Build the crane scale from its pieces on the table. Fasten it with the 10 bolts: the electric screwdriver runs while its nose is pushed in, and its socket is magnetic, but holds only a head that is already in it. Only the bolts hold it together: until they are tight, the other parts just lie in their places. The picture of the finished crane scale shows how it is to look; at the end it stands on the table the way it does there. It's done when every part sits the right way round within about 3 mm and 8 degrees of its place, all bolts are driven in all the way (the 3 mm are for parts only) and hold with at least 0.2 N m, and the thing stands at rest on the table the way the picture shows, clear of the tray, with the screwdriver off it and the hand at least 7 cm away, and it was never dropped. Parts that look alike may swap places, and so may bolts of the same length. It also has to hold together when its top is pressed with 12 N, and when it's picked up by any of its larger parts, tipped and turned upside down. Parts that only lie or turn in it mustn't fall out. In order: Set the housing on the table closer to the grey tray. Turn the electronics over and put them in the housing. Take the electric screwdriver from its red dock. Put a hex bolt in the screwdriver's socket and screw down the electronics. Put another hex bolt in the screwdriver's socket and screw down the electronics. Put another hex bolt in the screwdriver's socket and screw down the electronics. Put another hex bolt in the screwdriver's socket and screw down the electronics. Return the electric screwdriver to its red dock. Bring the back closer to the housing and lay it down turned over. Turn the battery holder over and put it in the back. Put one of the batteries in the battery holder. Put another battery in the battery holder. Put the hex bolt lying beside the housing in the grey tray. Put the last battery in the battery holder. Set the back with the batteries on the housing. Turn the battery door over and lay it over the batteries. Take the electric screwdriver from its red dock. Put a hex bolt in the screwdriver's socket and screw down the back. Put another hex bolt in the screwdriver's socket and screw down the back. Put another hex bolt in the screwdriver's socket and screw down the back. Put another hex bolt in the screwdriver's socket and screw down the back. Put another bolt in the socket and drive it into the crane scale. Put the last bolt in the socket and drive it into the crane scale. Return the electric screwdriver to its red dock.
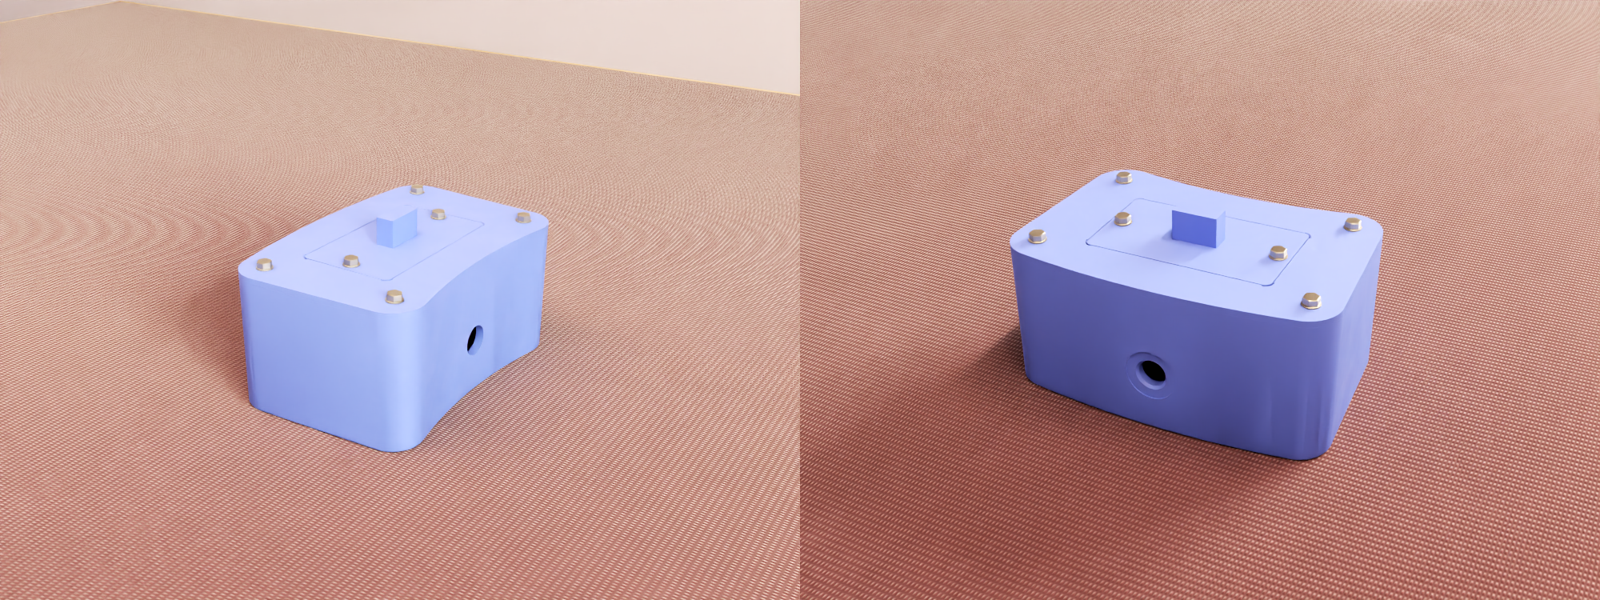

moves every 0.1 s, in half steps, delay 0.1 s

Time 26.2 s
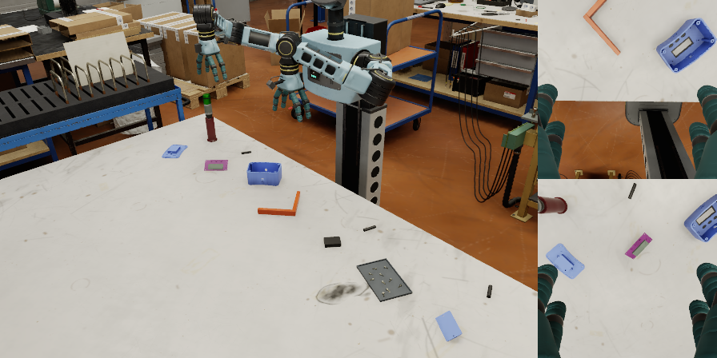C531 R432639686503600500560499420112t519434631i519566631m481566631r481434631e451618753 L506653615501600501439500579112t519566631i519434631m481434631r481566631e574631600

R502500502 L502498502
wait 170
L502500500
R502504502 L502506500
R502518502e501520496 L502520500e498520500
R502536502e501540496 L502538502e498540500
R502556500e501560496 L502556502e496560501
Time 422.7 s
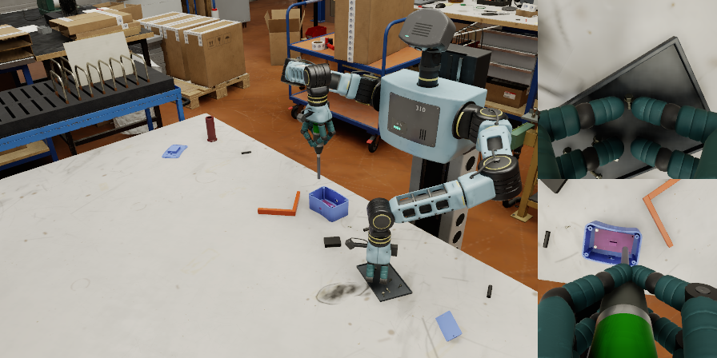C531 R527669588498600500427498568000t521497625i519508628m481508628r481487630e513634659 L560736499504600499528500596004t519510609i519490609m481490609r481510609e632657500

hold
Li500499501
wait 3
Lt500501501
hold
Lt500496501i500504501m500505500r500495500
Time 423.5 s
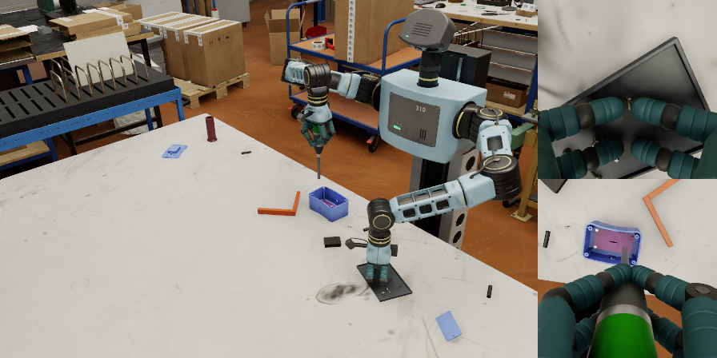C531 R527669588498600500427498568000t521497625i519508628m481508628r481487630e513634659 L560736499504600499528500596004t519510609i519490608m481490609r481510609e632657500

hold
Lt500495501i500504501m500505500r500495500
Lt500501500i500500499m500501499r500499499
Lt500498499i500503498m500504497r500496497
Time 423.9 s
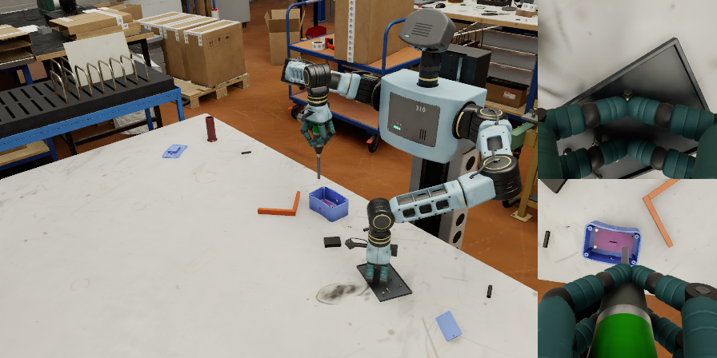C531 R527669588498600500427498568000t521497625i519508628m481508628r481487630e513634659 L560736499504600499528500596000t519506609i519494609m481493610r481507610e631657500

Li500503498
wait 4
Lt500499499m500504497r500496497
hold
hold
L502500502i500503499
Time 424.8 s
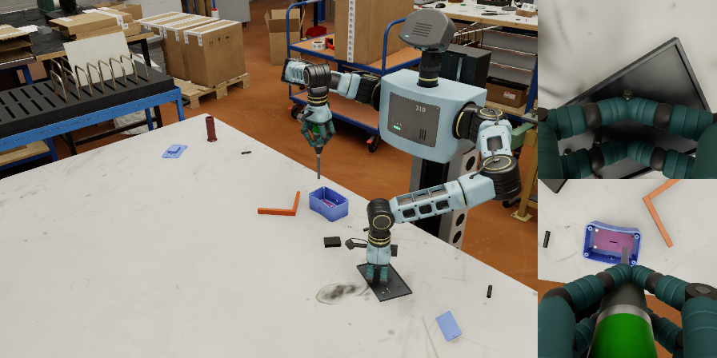C531 R527669588498600500427498568000t521497625i519508628m481508628r481487630e513634659 L560736499504600499528500596000t519505608i519495608m481494609r481506609e631657500

hold
Lm500505497r500495497
Lt500498499i500504498
Lm500506496r500494496
Lt500497498i500505497
L502498502m500507495r500493495
L502488500t500496498i500506496
L502478500i500506495m500508494r500492494
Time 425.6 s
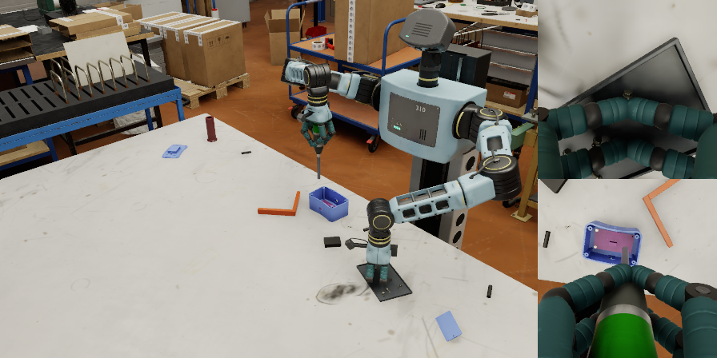C531 R527669588498600500427498568000t521497625i519508628m481508628r481487630e513634659 L560736499504600499528500596000t519505608i519495608m481494609r481506609e631657500

L502468500t500496497i500507495
L502464502t500495496i500508494m500509493r500491493
hold
L502484502
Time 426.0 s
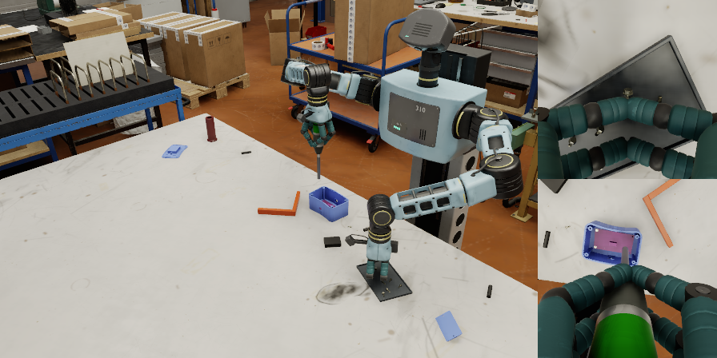C531 R527669588498600500427498568000t521497625i519508628m481508628r481487630e513634659 L560732499504600499528500596000t519505608i519495608m481495608r481505608e632656500

hold
hold
hold
hold
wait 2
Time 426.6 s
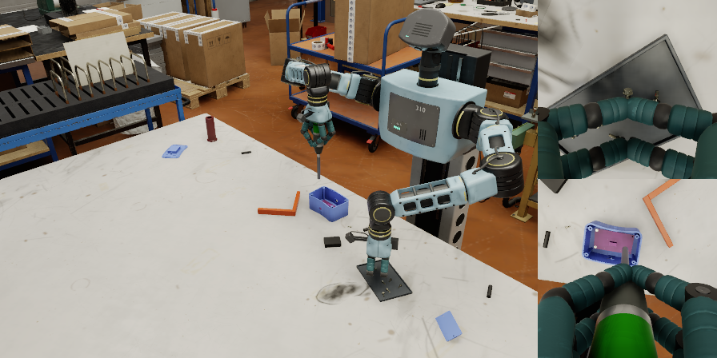C531 R527669588498600500427498568000t521497625i519508628m481508628r481487630e513634659 L560730499504600499528500596000t519505608i519495608m481495608r481505608e633655500

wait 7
L502496502
L500488510503502507500
L498480520506504511500
L497476534511508518500
L498476542512510523500
